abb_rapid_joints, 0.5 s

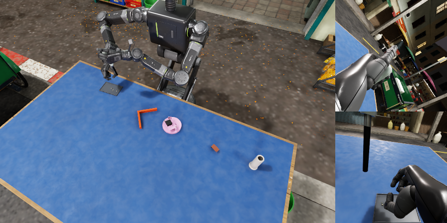R joints 24 75 -42 129 22 -38 92, 448 -240 101, 28 48 -83, 96 -21 20, 6, tips 17 32 107, 18 62 108, 7 44 75, -10 40 66, -21 39 59. L joints 61 3 -66 101 -7 -34 152, 461 -252 355, -1 -99 16, -100 1 1, 0, tips 68 -95 78, 21 -47 88, 5 -44 83, -11 -37 76, -29 -44 73. Torso joints 252. Base. Camera 1131 563 1065, -52 -28 -81, -46 89 -1
T_ROB_R: MoveAbsJ [24.4,74.7,-42.3,128.8,21.7,-38.3,92.4], vmax, fine, tool0;
T_ROB_R: g_MoveTo 6.2;
T_ROB_R: Set_thumb [17.4,31.9,106.5];
T_ROB_R: Set_index [18.2,62.4,108.3];
T_ROB_R: Set_middle [6.6,43.7,74.5];
T_ROB_R: Set_ring [-10.1,40.3,65.7];
T_ROB_R: Set_little [-21.2,39.5,59.3];
T_ROB_L: MoveAbsJ [61.3,2.5,-66.3,100.6,-6.6,-33.9,152.3], vmax, fine, tool0;
T_ROB_L: g_MoveTo 0.0;
T_ROB_L: Set_thumb [67.6,-95.1,78.3];
T_ROB_L: Set_index [21.5,-47.4,87.8];
T_ROB_L: Set_middle [4.9,-43.8,83.3];
T_ROB_L: Set_ring [-11.0,-37.3,76.3];
T_ROB_L: Set_little [-28.7,-43.7,73.1];
Set_torso [251.9];
Set_base [0.0,0.0,0.0];

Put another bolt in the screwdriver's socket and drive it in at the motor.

T_ROB_R: MoveAbsJ [41.3,69.9,-50.6,125.2,42.5,-51.3,59.5], vmax, fine, tool0;
T_ROB_R: g_MoveTo 6.9;
T_ROB_R: Set_thumb [17.4,31.4,107.1];
T_ROB_R: Set_middle [6.6,43.8,74.7];
T_ROB_R: Set_ring [-10.1,40.4,65.8];
T_ROB_R: Set_little [-21.0,39.5,59.3];
T_ROB_L: MoveAbsJ [61.6,7.0,-65.5,103.0,-4.1,-28.7,151.7], vmax, fine, tool0;
T_ROB_L: Set_thumb [64.6,-95.9,79.6];
T_ROB_L: Set_index [21.5,-46.2,82.5];
T_ROB_L: Set_middle [4.9,-44.3,78.1];
T_ROB_L: Set_ring [-11.1,-38.5,70.7];
T_ROB_L: Set_little [-28.7,-43.8,71.6];
